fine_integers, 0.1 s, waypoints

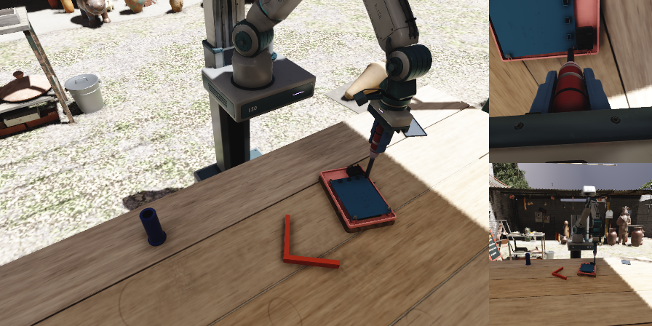R 580 76 164, 1 -2 -100, -95 31 -1, 30. Base. Camera 940 -530 688, -63 35 -69, 50 87 -2
57987,7570,16382,18358,-25420,268,3016,0,0,0

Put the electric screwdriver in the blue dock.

58022,7594,16446,18316,-25365,17,9,-2,3,0
